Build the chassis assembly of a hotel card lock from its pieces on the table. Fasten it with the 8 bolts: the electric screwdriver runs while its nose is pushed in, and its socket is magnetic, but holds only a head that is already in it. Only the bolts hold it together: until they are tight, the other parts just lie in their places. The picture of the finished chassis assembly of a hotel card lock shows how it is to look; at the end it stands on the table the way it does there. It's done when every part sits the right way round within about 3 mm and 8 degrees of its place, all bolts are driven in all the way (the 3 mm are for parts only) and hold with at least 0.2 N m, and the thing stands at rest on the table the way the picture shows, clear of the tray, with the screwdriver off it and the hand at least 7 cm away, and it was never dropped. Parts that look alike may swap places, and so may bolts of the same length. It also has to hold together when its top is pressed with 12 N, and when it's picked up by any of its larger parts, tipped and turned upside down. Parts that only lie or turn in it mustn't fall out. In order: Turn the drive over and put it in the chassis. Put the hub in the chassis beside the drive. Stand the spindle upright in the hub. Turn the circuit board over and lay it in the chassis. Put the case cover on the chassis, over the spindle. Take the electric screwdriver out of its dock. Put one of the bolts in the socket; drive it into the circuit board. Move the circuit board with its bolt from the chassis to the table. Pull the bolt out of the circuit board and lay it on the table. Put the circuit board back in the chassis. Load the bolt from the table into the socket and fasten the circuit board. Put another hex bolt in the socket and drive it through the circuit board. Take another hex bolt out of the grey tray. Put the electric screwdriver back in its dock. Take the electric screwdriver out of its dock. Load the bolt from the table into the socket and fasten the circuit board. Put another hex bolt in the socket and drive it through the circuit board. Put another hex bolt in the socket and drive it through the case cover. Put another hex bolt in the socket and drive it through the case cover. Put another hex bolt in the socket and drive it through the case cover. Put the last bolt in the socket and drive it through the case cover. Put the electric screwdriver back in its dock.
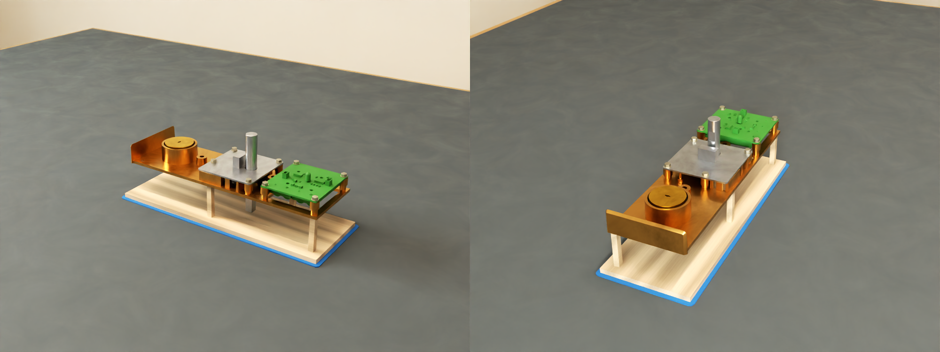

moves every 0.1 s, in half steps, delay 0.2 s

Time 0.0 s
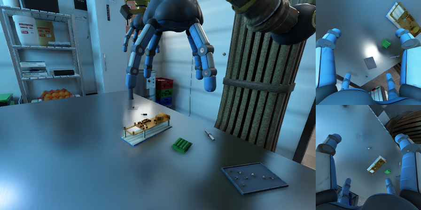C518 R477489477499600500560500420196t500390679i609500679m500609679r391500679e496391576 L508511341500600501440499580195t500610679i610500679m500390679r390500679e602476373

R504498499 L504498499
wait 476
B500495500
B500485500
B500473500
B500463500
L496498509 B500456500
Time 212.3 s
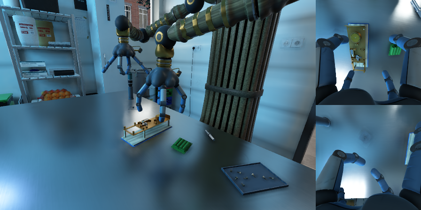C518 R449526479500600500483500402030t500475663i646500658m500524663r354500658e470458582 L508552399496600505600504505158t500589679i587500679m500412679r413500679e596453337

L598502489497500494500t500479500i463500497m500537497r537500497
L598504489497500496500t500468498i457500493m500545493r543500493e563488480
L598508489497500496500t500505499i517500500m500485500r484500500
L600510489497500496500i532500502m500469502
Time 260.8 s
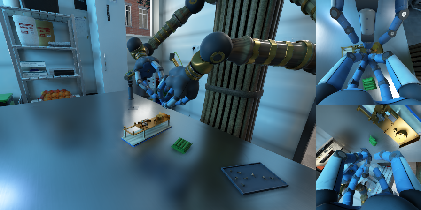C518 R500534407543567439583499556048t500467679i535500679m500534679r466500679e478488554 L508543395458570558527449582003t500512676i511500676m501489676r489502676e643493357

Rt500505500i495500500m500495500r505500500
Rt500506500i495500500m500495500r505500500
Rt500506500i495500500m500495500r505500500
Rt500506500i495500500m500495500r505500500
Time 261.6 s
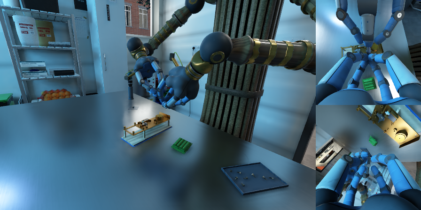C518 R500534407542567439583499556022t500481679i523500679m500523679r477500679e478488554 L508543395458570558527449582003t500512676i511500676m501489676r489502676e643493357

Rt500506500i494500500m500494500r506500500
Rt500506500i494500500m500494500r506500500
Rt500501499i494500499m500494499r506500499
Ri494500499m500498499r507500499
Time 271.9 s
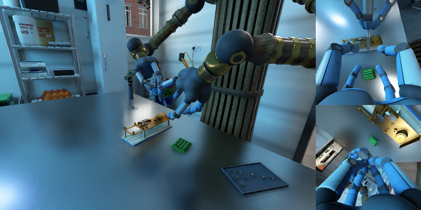C518 R500534407542567439584497554005t500490678i513500678m500514679r489501678e478488554 L516542384458570558527449582080t500550679i550500679m500450679r450500679e651490356

R497500496523518491500t502525483 L530460464492508502500
R495500493525522491500t502525483 L530464466488512502500
R495500493527524491500t502525483 L527476470480518504500
R493500495527524491500t502525483 L524484475477522507500
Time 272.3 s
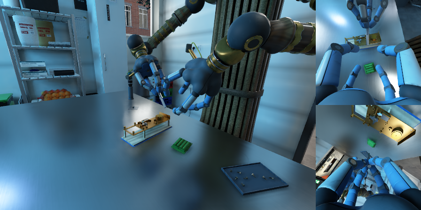C518 R499534406539574445589485542005t500490678i513500678m500514679r489501678e475485548 L522534377460572556531453583080t500550679i550500679m500450679r450500679e655484352

R493498495525526491500t502525483 L522488479476524505500
R495500495525526493500t502525483e480480461 L522492479474526503500
R495500495525526493500t502525483 L520492480474526505500
R493500495526526495500t502525483i458503464 L520490480476526505500e497460472
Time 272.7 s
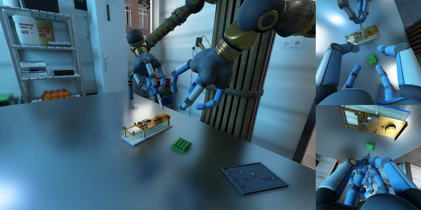C518 R497535405534581453594472520005t500490678i513500678m500514679r489501678e471481541 L527532371466580549547469583080t500550679i550500679m500450679r450500679e656477347

R495500495526526495500t502525483 L520492480476528501500
R495500495524526495500t502524483m501457464 L521492482476528501500
R495500495522528498500t502524483 L519492482478528500500
R495500495522528498500t502524483 L519490480478528500500
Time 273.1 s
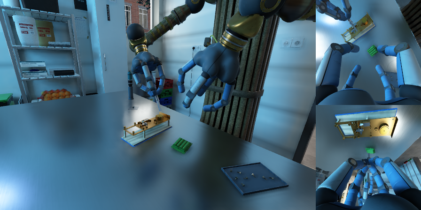C518 R496535403530588463594466495005t500490678i513500678m500514679r489501678e468478532 L532530366473588540564486575080t500550679i550500679m500450679r450500679e656469341

R493500495524528497500t502524483 L519490482478528500500
R493500495524528497500t502524483 L520490480479530498500
R495502495522530500500t502524483 L520490480479530496500
R495500495521530502500t502524483 L519492480481530496500
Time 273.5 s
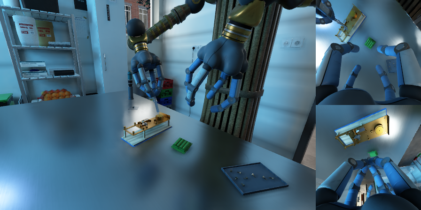C518 R494536402525593474589467468005t500490678i513500678m500514679r489501678e466476524 L536529361480593530579498561080t500550679i550500679m500450679r450500679e656461337

R495500495521530502500t502524483e493482454 L519492482481530496500e486458478
R495500495521530502500t502524483 L521492482481530496500
R495500495521530504500t502524483 L521492482483532495500
R495500495519530504500t502524483r538502467 L520492480482532493500
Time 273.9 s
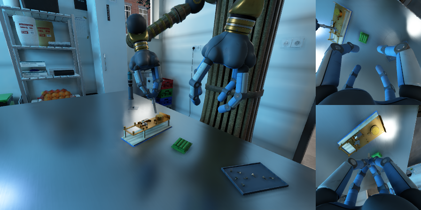C518 R493537400520597484579475444005t500490678i513500678m500514679r489501678e466472515 L541528356488597519591503541080t500550679i550500679m500450679r450500679e654452333

R493500495519530504500t502524483 L520492480482530491500
R493502495520530506500t502524483 L517492482484530491500
R495502495518530507500t502524483 L515492485486528492500
R495500495518532507500t502524483 L513492485489522494500
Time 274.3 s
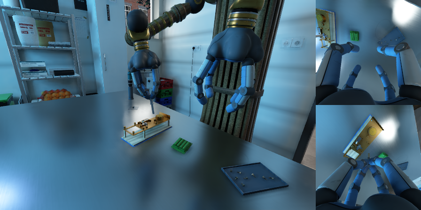C518 R491538399515599495563487424005t500490678i513500678m500514679r489501678e466470505 L545527350496600508598503517080t500550679i550500679m500450679r450500679e651445330

R495500495518532509500t502524483 L510494490491516496500e486476492
R495502495518530511500t502524483 L507496497495510497500
R495502495516530511500t503524483 L504498501498504498500
R493500495514530511500t503524483e508486458
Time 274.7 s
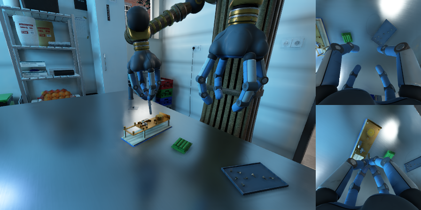C518 R489538398509599506543502410005t500490678i513500678m500514679r489501678e468468496 L548526347501600501600499501080t500550679i550500679m500450679r450500679e650439328

R493500497514530511500t503524483
R493502497515532513500t503524483
R495502495515530513500t503524483
R495502495515528513500t503524483
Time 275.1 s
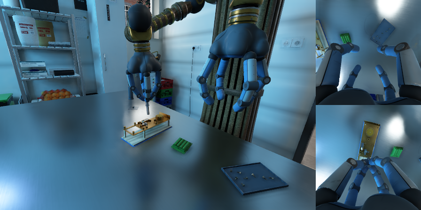C518 R487539397504598517520516403005t500490678i513500678m500514679r489501678e471466488 L548526347501600500600499500080t500550679i550500679m500450679r450500679e650439328

R495510497512524512500t503524484
R496516499508518509500t503524484
R498520500505512505500t503524484
R498522502503506504500t503524484
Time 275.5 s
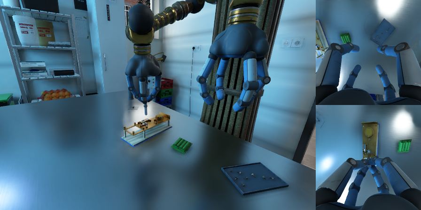C518 R486541395499596527499527404005t500490678i513500678m500514679r489501678e474465481 L548526347501600500600499501080t500550679i550500679m500450679r450500679e650439328

R500518502500502502500t503524484r538503468
R502510502t503524484
R501504504t503524484
Rt503523484
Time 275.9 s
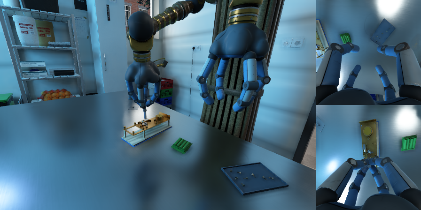C518 R486546395499596529494529405005t500490678i513500678m500514679r489501678e476467479 L548526347501600500600499501080t500550679i550500679m500450679r450500679e650439328

Rt503523484
Rt503523484
Rt503523484
Rt503523484
Rt503523484
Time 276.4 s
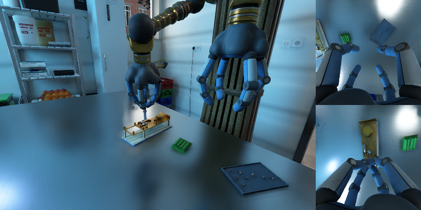C518 R486546395499596529494529404005t500490678i513500678m500514679r489501678e476467479 L548526347501600500600499501080t500550679i550500679m500450679r450500679e650439328

Rt503523484
Rt503523484
Rt503523484
Rt503523484
Rt503523484
Rt503523484
Rt503523484i458504464m501456464
Rt503523484
Rt503523484
Rt503523484
Rt503523484
Rt503523484
Rt503523484
Rt503523484
Rt503523484
Rt503523484
Rt503523484
Rt503523484m501456463
Rt503523484
Rt503523484
Rt503523484
Rt503523484
Rt503523484
Rt503523484
Rt503523484
Rt503523484
Rt503523484
Rt503523484
Rt503523484
Rt503523484
Rt503523484
Rt503523484
Rt503523485r537503469
Rt503522485
Rt503522485
Rt503523485
Rt503523485
Rt503522485
Rt504523484
Rt504523484
Rt504522485
Rt504522485
Rt504522485
Rt504522485
Rt504522485
Rt504522485
Rt504522485
Rt504522485
Rt504522485
Rt504522485
Rt504522485
Rt504522485
Rt504522485
Rt504522485
Rt504522485
Rt504522485
Rt504522485
Rt504522485
Rt504522485
Rt504522485
R501502504t504522485
R501506504t504522485
R499510506500502498500t504522485e501498494
R497512507t504522485
R497512507500500498500t504522485
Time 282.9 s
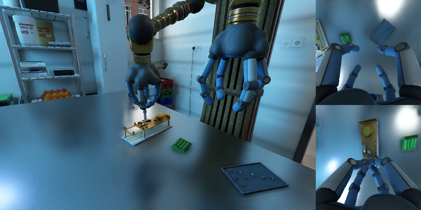C518 R486547395499596529494529404005t500490678i513500678m500514679r489501678e476467480 L548526347501600500600499501080t500550679i550500679m500450679r450500679e650439328

R499510506500500498500t504522485
Rt504522485
Rt504522485r536503470
R500498502500500500500t504522485
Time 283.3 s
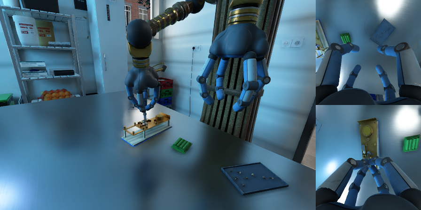C518 R485550396501596529493529405005t500490678i513500678m500514679r489501678e476468480 L548526347501600500600499501080t500550679i550500679m500450679r450500679e650439328

R500498502t504522485
Rt504522485
Rt504522485
Rt504522485
Rt504522485
Rt504522485
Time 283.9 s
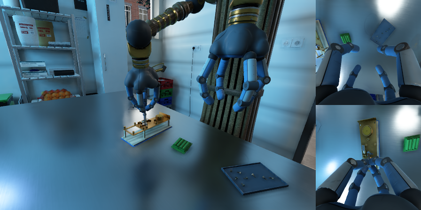C518 R485550396501596529493529405005t500490678i513500678m500514679r489501678e476468480 L548526347501600500600499501080t500550679i550500679m500450679r450500679e650439328

Rt504522485
R501502504t504522486
R500506502t504522486
R500508502t504522485m502456462
R500504502t504522485i457504463
R502502500t504522485
R502500498t504522485i458504464
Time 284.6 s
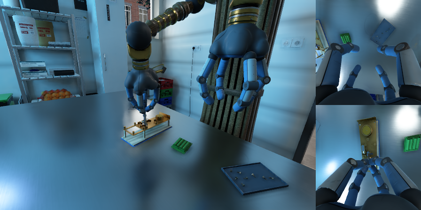C518 R485552396501596529493529405005t500490679i513500678m500514679r489501678e477469480 L548526347501600500600499501080t500550679i550500679m500450679r450500679e650439328

Rt504522485
R500498502496500501500t504522485
R502498508490500500500t504522485
R501498514486500501500t504522485
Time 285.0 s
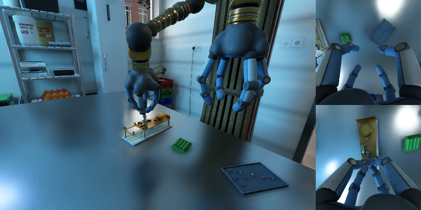C518 R485552395501596529493529405005t500490678i513500678m500514679r489501678e477469479 L548526347501600500600499501080t500550679i550500679m500450679r450500679e650439328

R501498516486500501500t504521485
R501500516486500501500t504521485
R501498514486500501500t504521485
R501498514486500501500t504521485
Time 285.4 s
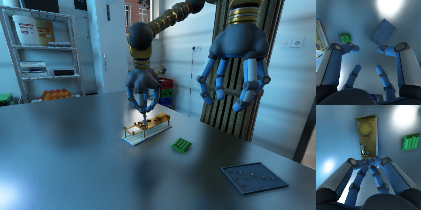C518 R485552397500598520493520402005t500490678i513500678m500514679r489501678e474472489 L548526347501600500600499501080t500550679i550500679m500450679r450500679e650440328

R503498516485500499500t504521486i458505465
R501498516485500499500t504521486
R501498516486500501500t504521486
R501500514486500501500t504521486
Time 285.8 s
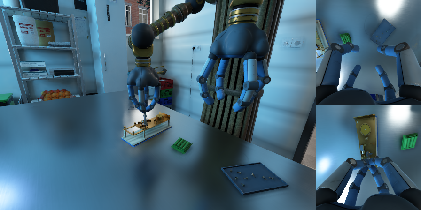C518 R485552399500600509493509401005t500490678i513500678m500514679r489501678e472476499 L548526347501600500600499501080t500550679i550500679m500450679r450500679e650440328

R501500514488500500500t504521486e495508536
R500502512490500500500t504521486
R502506508t504521486
R501508504t504521486
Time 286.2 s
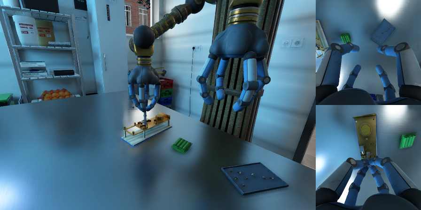C518 R485552402499600499493499400005t500490678i513500678m500514679r489501678e471478507 L548526347501600500600499501080t500550679i550500679m500450679r450500679e650439328

R501508504500496500500t504521486i458505464 L500498502
R501508504500492500500t504521486
R501508504500492500500t505521486
R501508504500494500500t505521486
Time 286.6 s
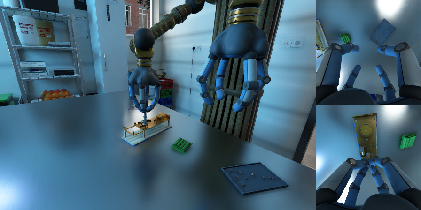C518 R486554402499600498495498400005t500490678i513500678m500514679r489501678e472479508 L548526347501600500600499501080t500550679i550500679m500450679r450500679e650440328

R501510504500494500500t505521486
R500510502t505521486
R500508502500498500500t505521486
R501508504t505521486
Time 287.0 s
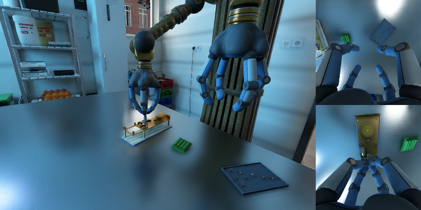C518 R485557402499600498500498400005t500490678i513500678m500514679r489501678e472479508 L548526347501600500600499501080t500550679i550500679m500450679r450500679e650439328

R501508504t505521486
R501508504t505521486
R501508504t505521486
R501510504t505521486
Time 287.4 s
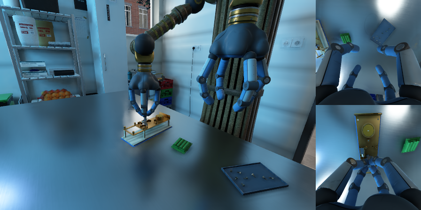C518 R485559402499600498501498400005t500490678i513500678m500514679r489501678e473480508 L548526347501600500600499501080t500550679i550500679m500450679r450500679e650439328

R500510502t505521486
R500508502t505521486
R501506504t505521487
R501504504t505521487
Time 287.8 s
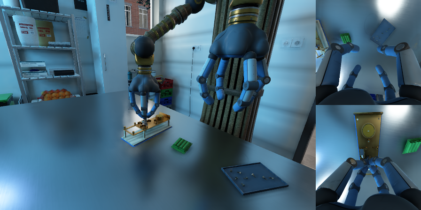C518 R485561402499600498501498400005t500490678i513500678m500514679r489501678e473481508 L548526347501600500600499501080t500550679i550500679m500450679r450500679e650439328

Rt505521487i458505465
Rt505521486
Rt505521486i458505464
Rt505521486
Rt505521486
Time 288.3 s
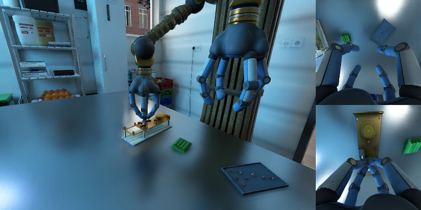C518 R485562402499600498501498400005t500490678i513500678m500514679r489501678e473481508 L548526347501600500600499501080t500550679i550500679m500450679r450500679e650439328

Rt505521486
Rt505521486
Rt505521486
Rt503516490i467503475m501464473r528503479
Rt501506497i488502493m500487493r510501494
Rt500499500i501500500m500501500r499500500
Rt500499500i501500500
Rt500498499i501500499m500501499r499500499
Rt500498499i502500499m500501499r498500499
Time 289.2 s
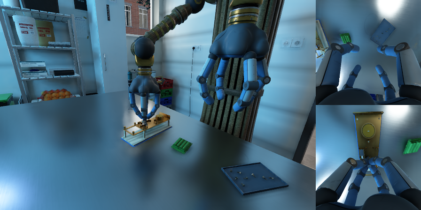C518 R486562403499600498501498400009t500488679i515500679m500517679r487501679e473481508 L548526347501600500600499501080t500550679i550500679m500450679r450500679e650439328

Rt500493500i505500500m500505500r494500500
Rt500487500i513500500m500511499r487500500
Rt500485501i515500501m500514500r485500501
Ri510500501m500509501
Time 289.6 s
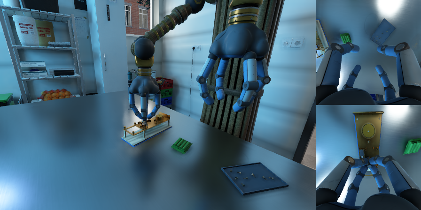C518 R485562403499600498501498400021t500481678i521500678m500521678r482501678e473481508 L548526347501600500600499501080t500550679i550500679m500450679r450500679e650439328

Ri504500501m500504501
hold
hold
hold
hold
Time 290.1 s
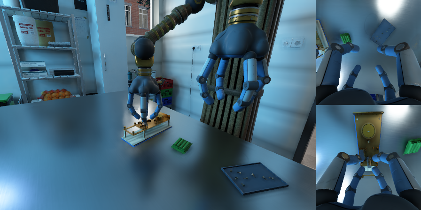C518 R486562403499600498501498400040t500471679i530500679m500530679r470501679e473481508 L548526347501600500600499501080t500550679i550500679m500450679r450500679e650439328

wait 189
Lt500507502i512500503m500493502r488500503
Lt500526505i538500505m500474505r462500505
Lt500547503i573500492m500455503r427500492
Lt500549498i578500478m500450498r422500478
Lt500530496i555500476m500465495r445500476
Lt500516496i523500486
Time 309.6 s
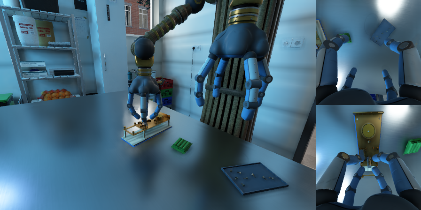C518 R486562403499600498501498400040t500471679i530500679m500530679r470501679e473481508 L548526347501600500600499501168t500595683i618500676m500408683r382500676e650439328

Li511500492r490500492
hold
Lt500499499
hold
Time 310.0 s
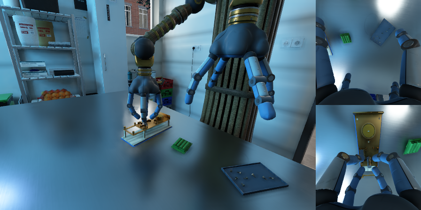C518 R486562403499600498501498400040t500471679i530500679m500530679r470501679e473481508 L548526347501600500600499501195t500611679i644500659m500391679r355500659e650439328

Lt500499500
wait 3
Lt500498500m500501500
R500492502 L497502507t500492500m500507500
R500484502 L492508510t500488500m500511500
R500472502 L485516517t500489500m500511500
R500462502e487482496 L476522525t500492499m500510499
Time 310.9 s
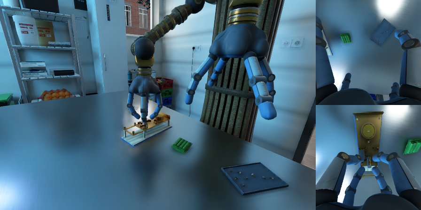C518 R486561402499600498501498400040t500471679i530500679m500530679r470501679e473481508 L548526347501600500600499501189t500604679i646500658m500396679r355500658e649440328

R497452507 L469530530t500495500m500510500
R494448513 L468534533t500495500m500511500
R489452527500502500500 L466538535t500494500m500512500e452526503
R482460542500504500500 L464538536t500493500m500511500
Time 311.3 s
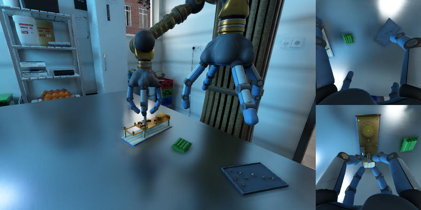C518 R485553403499600498501498400040t500471679i530500679m500530679r470501679e470477509 L542532352501600500600499501164t500593679i646500658m500410679r355500658e641446328

R475468558502506498500 L465536537t500492500m500511500
R469474571502506498500e486492562 L465536537t500492500m500512500
R466478578502508500500 L464538536t500492500m500512500
R463478583502508500500 L464540536t500492500m500512500
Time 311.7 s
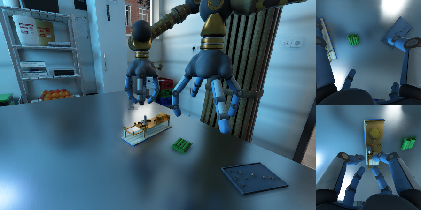C518 R480544413499600498497498400040t500471679i530500679m500530679r470501679e467476521 L534541359502600500600498501141t500584679i646500658m500424679r355500658e631452330

R463476583502508500500 L464538536t500492500m500511500
R463476583502508500500e494488573 L464538536t500492500m500505500
R463478581502508500500 L470534532t500491500m500504500
R461478581502508500500 L473530530t500488500e460518512
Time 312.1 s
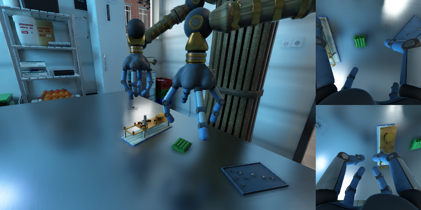C518 R472539431499600498491498400040t500471679i530500679m500530679r470501679e466475539 L526550367502600500600498501116t500574679i646500658m500438679r355500658e621458333

R463476581502508500500 L480520520t500498500m500505499
R463474581504508499500 L486512513t500490498i496500504m500518496r502500502
R464474578504508497500e504480564 L495506507t500481495i492500506m500530491r506500505
R464476578502508500500 Lt500497500i501500499m500495501r501500501
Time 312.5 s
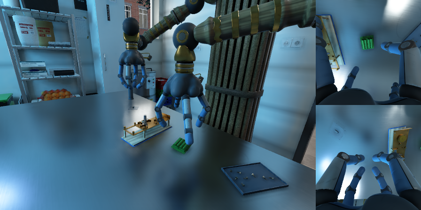C518 R464534448499600499485499401040t500471679i530500679m500530679r470501679e467473556 L520556372502600500600498501103t500564679i646500658m500442679r355500658e615461335

R462476579502508500500 Lr497500497
R462476579502508500500
R465478572502506500500e510480553
R471482561502506500500 Lr497500497
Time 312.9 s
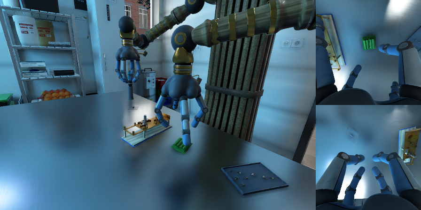C518 R455529466500600500479499402040t500471679i530500679m500530679r470501679e471470571 L520557373501600500600499501095t500559678i645500658m500444678r356500659e615462336

R480486545
R490490531502502500500 Lr496500496
R495494515
hold
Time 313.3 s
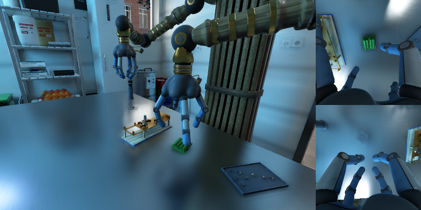C518 R450526478500600500476500403040t500471679i530500679m500530679r470501679e473467580 L520557373501600500600499501100t500560679i646500657m500441679r357500660e615462336

hold
hold
hold
hold
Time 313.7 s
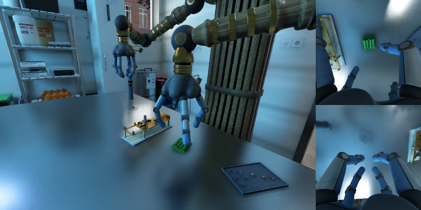C518 R449526479500600501475501403040t500471679i530500679m500530679r470501679e473467580 L520557373501600500600499501100t500560679i646500657m500441679r357500660e615462336

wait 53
Lt500498500m500503500r497500497
L504502501500506500500t500495500m500505500
L504508501500514500500m500505500
L507514503500524500500t500499500m500501500
L511518506500534500500t500494499i498500502m500509498r498500498
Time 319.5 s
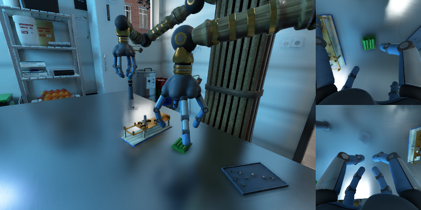C518 R449526479500600501475501403040t500471679i530500679m500530679r470501679e473467580 L520557373501600500600499497093t500557679i646500657m500444679r358500661e614462336

L512524508500544502500t500488497i493500506m500518495r501500501
L514528509500550502500t500484496m500523493r505500504e489488498
L514530508500548500500t500504501i502500498m500493502r495500496
L514530508500542500500
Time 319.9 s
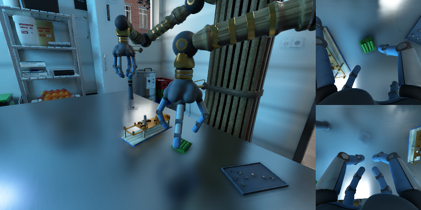C518 R449526479500600501475501403040t500471679i530500679m500530679r470501679e473467580 L522563374501600500595499469071t500547677i642500661m500457676r359500662e614460335

L511530506500534500500t500510503
L507524505498524500500m500494501
L505518503500512500500
L502512502500504502500
